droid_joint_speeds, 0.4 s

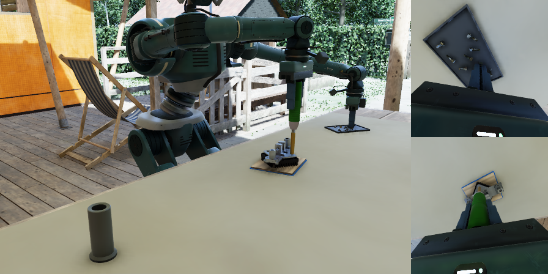R joints 99 21 -93 86 -82 91 65, 486 -57 186, 0 -1 -100, 0 -100 1, 31. L joints 48 71 -56 79 -101 82 -161, 441 510 15, 0 0 -100, -25 97 0, 3. Torso joints 324. Base. Camera 1005 -1003 379, -65 71 -26, 74 67 -1

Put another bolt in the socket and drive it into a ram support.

[0.00, 0.00, 0.00, 0.00, 0.00, 0.00, 0.00, 1.00, 0.00, 0.00, 0.00, 0.00, 0.00, 0.00, 0.00, 1.00, 0.000, 0.000, 0.000, 0.000]
